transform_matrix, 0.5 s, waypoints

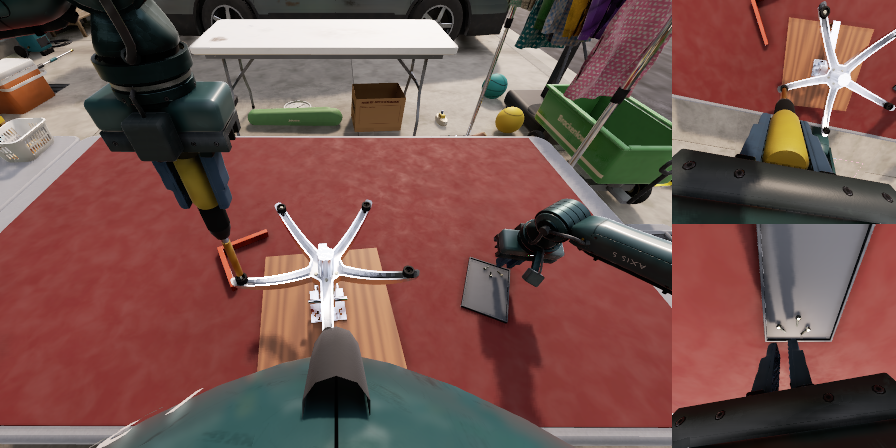R 511 -399 41, 27 -5 -96, 16 99 -1, 12. L 364 154 379, -1 0 -100, -1 -100 0, 34. Base. Head 0 47. Camera 109 0 605, 68 0 -73, 0 -100 0
right matrix: -0.950 0.162 0.266 0.511 0.154 0.987 -0.050 -0.399 -0.271 -0.007 -0.963 0.041; gripper: 0.012
left matrix: 1.000 -0.009 -0.009 0.364 -0.009 -1.000 -0.001 0.154 -0.009 0.001 -1.000 0.379; gripper: 0.034
base: 0.000 0.000 0.000
head: 0.001 0.822

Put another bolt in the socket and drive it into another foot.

left matrix: 1.000 -0.010 -0.009 0.363 -0.010 -1.000 -0.001 0.154 -0.009 0.001 -1.000 0.371; gripper: 0.000
head: 0.002 0.821
